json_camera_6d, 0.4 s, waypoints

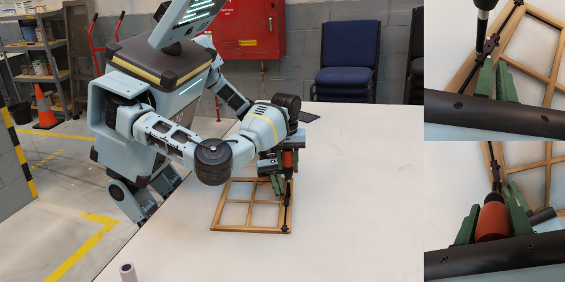R 245 79 1228, 12 90 42, -97 1 24, 38. L 231 174 1302, 16 84 -51, -99 15 -5, 7. Base. Camera 755, -11 -90 -42
{"right": {"position": [0.245, 0.079, 1.228], "rotation": [-0.206, 0.440, -0.874, -0.972, 0.014, 0.236], "gripper": 0.038}, "left": {"position": [0.231, 0.174, 1.302], "rotation": [-0.033, -0.515, -0.856, -0.987, 0.151, -0.052], "gripper": 0.007}, "base": [0.000, 0.000, 0.000]}

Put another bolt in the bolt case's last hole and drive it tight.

{"right": {"position": [0.244, 0.071, 1.224], "rotation": [-0.205, 0.440, -0.874, -0.972, 0.015, 0.236], "gripper": 0.000}, "left": {"position": [0.231, 0.179, 1.305], "rotation": [-0.028, -0.503, -0.864, -0.988, 0.148, -0.054], "gripper": 0.009}, "base": [0.000, 0.000, 0.000]}
